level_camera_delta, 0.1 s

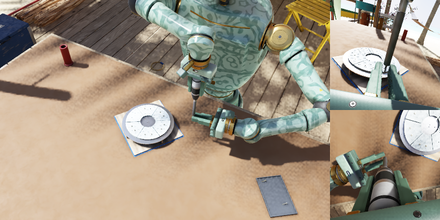R 110 716 731, 1 100 0, -87 1 50, 33. L 119 858 726, -92 8 38, 38 -1 93, 12. Base. Camera 976, 0 75 66, 100 0 0

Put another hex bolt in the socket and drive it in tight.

R500499500500500500490 L500501501500500500497
